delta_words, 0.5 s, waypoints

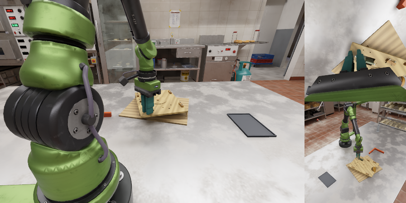R -21 264 485, 0 100 0, -66 0 75, 13. Camera 314, -1 43 90, 100 1 0

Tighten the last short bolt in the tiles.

R right 2 near 2 ccw 21
